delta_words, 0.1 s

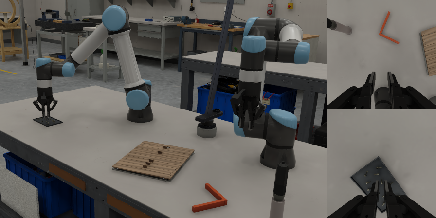R -614 644 1968, 1 100 -4, -98 0 -19, 11. L 304 427 1272, 0 100 -2, -75 1 66, 28. Camera 698, 1 29 96, 100 -3 0

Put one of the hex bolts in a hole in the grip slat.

R left 3 down 12 away 12 ccw 2 L right 0
